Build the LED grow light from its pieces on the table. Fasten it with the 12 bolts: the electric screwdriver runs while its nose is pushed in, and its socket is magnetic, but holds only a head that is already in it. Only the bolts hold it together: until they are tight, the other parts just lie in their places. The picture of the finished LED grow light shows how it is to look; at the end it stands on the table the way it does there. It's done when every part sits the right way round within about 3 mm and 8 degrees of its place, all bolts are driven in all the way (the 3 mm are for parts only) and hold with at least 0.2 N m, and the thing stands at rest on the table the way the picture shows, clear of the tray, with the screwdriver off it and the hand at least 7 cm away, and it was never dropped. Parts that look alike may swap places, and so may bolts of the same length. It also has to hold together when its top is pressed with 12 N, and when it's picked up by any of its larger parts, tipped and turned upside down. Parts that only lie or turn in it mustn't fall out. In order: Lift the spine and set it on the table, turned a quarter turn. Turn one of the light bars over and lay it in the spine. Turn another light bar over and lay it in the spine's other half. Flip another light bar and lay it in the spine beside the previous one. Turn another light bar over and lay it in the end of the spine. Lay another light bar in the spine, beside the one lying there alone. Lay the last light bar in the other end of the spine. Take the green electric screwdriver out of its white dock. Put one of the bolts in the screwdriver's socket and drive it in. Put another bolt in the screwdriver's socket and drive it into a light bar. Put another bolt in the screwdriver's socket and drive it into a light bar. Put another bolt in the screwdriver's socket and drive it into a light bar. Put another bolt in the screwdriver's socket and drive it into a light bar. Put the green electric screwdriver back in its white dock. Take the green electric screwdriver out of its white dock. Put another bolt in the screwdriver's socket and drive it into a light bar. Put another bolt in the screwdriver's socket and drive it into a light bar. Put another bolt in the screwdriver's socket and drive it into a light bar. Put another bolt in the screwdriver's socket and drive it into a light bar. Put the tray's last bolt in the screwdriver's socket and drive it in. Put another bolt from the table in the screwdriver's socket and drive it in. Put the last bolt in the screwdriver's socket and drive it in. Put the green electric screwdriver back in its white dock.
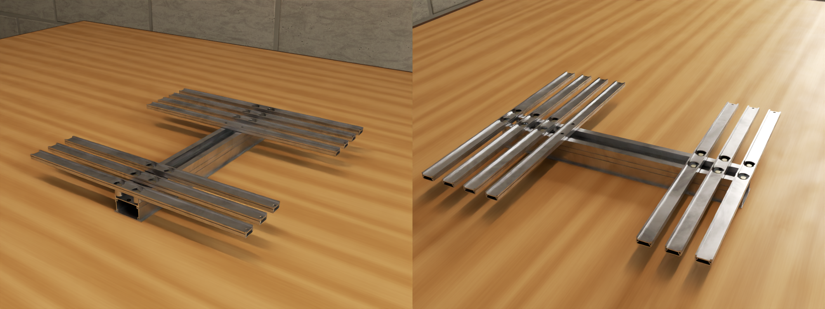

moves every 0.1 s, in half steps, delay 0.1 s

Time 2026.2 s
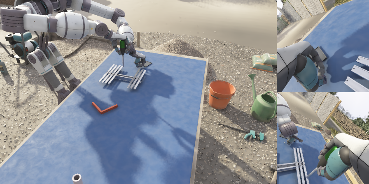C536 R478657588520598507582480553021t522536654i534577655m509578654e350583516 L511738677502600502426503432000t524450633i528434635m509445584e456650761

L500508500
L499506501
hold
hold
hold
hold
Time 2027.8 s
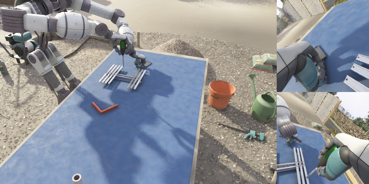C536 R478657588520598507582480553021t522536654i534577655m509578654e350583516 L511739677502600502426503432000t524451633i528433635m509445584e456651761

Lt500506500i499494500m500501505
Lm500501506
Lt500503500m500500505
Lm500500503
Lm500500502
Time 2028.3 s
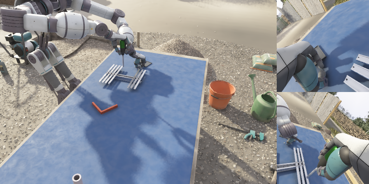C536 R478657588520598507582480553021t522536654i534577655m509578654e350583516 L511739677502600502426503432000t524457633i527427635m509446592e456651761

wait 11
L500498500
L500496500
L500492500
L499490501
L496486504
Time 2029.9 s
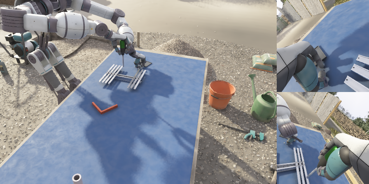C536 R478657588520598507582480553021t522536654i534577655m509578654e350583516 L511738677502600502426503432000t524457633i527427635m509446592e456651761

L492484509
L488484513
L486486515
L486488515e499488518
L489490512
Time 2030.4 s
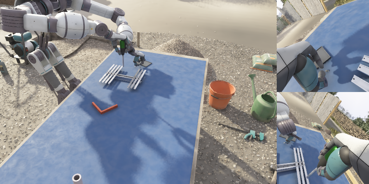C536 R478658588520598507582480553021t522536654i534577655m509578654e350583516 L508734680503600502426503432000t524457633i527427635m509446592e455649766

L493494507
L496498504500500500500
hold
hold
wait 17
Rt504527491
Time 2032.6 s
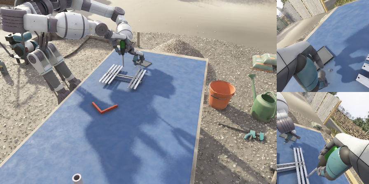C536 R478657588520598507582480553021t522536654i534577655m509578654e350583516 L507734681503600502426503432000t524457633i527427635m509446592e455648767

hold
hold
Rt503527491
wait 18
Rt502527491
hold
hold
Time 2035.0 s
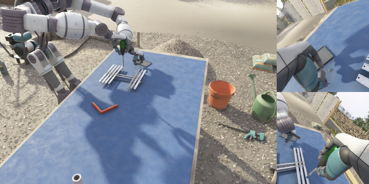C536 R478657588520598507582480553021t522536654i534577655m509578654e350583516 L507734681503600502426503432000t524457633i527427635m509446592e455648767

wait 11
L501500499500502500500
L503502497500506500500
L505504494500510500500
L505506494500512500500
L505506494500514500500
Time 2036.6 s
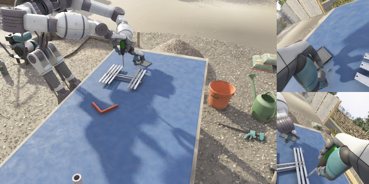C536 R478657588520598507582480553021t522536654i534577655m509578654e350583516 L508734680503600502423504437000t524457633i527427635m509446592e455648767

L505508494500514500500
L507506493499514499500
L507506493499514499500
L507506496500512500500
L507508496500512500500
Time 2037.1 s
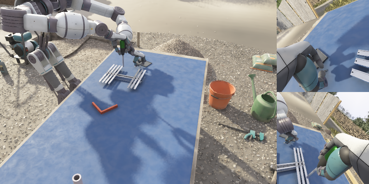C536 R478657588520598507582480553021t522536654i534577655m509578654e350583516 L510736678503600502415504447000t524457633i527427635m509446592e455647768

L507508496500512500500e503494500
L504508496
L503508497
L501508499
L501506501
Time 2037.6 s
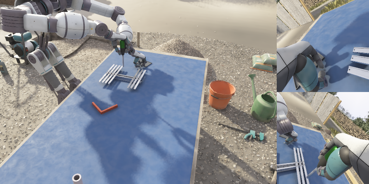C536 R478658588520598507582480553021t522536654i534577655m509578654e350584516 L511739677503600502413504451000t524457633i527427635m509446592e455647768

L499504501
L499504501
L500504500
L500504500
hold
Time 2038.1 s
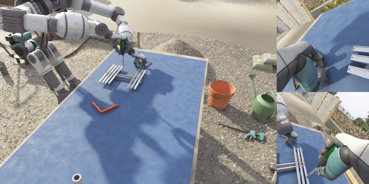C536 R478657588520598507582480553021t522536654i534577655m509578654e350584516 L511740677503600502413504451000t524457633i527427635m509446592e455648768

L500504500
L500504500
hold
L500500500
Li499500500
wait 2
L499500501
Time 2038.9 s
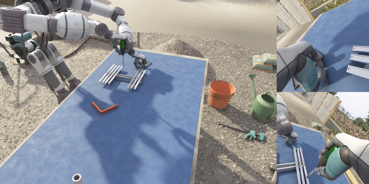C536 R478657588520598507582480553021t522536654i534577655m509578654e350584516 L511740677503600502413504451000t524457633i527427635m509446592e455648767

hold
Li499499501
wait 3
L500502500
Lt500497500i500503500
L500502500500502500500t500495500i501505500
Li501505500
Lt500496500i501505500
Lt500496500
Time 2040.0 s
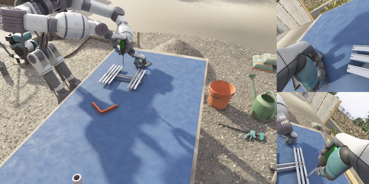C536 R478657588520598507582480553021t522536654i534577655m509578654e350584516 L511740677503600502412504452000t524451633i528434635m509446592e455648768

Lt500501500i499500500
Lt500499499i500501499m500500498
Lm500500497
Li500502500m500500496
Lm500500497
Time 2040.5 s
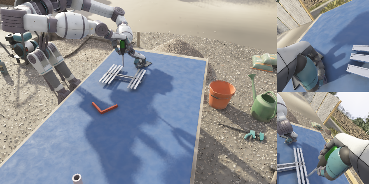C536 R478657588520598507582480553021t522536654i534577655m509578654e350584516 L511740677503600502412504452000t524451633i528434635m509446589e455648768

Lm500500497
hold
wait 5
Lt501496498i501503498m500500498
Lt501495498i501504498m500500496
hold
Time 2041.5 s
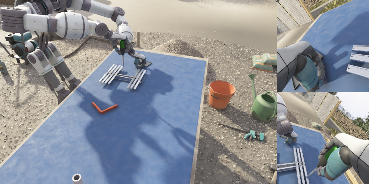C536 R478657588520598507582480553021t522536654i534577655m509578654e350584516 L511740677503600502412504452000t524450633i528435635m509446584e455648768

L499498501t500498499i500503499m500500497
L500496500m500499499
L500494500m500499500
L501492499m500500502
L500490500t501497499
